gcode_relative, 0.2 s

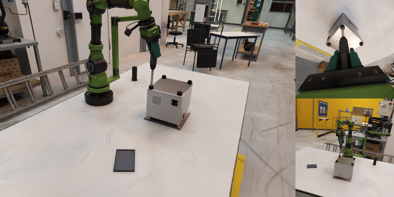R 373 -26 350, 20 29 -93, -82 58 0, 33. Camera 752 -830 563, -40 80 -45, 88 47 5

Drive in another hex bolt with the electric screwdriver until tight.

G91 G1 X-0.1 Y-0.1 Z-2.2 A0.0 B0.0 C0.0 S0.5
